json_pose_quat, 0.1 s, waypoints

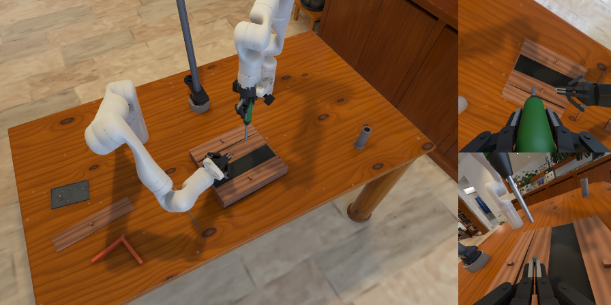R 417 -61 882, -47 81 -35, 86 32 -41, 2. L 381 41 1074, 1 -1 -100, 50 -87 1, 39. Camera 1078 -391 1966, -51 27 -82, 45 89 1
{"right": {"position": [0.417, -0.061, 0.882], "rotation": [0.546, -0.559, -0.601, -0.169], "gripper": 0.002}, "left": {"position": [0.381, 0.041, 1.074], "rotation": [0.005, 0.966, 0.259, 0.005], "gripper": 0.039}}

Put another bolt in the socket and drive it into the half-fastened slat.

{"right": {"position": [0.423, -0.007, 0.887], "rotation": [0.536, -0.413, -0.676, -0.293], "gripper": 0.000}, "left": {"position": [0.380, 0.041, 1.075], "rotation": [0.002, 0.966, 0.259, 0.003], "gripper": 0.000}}
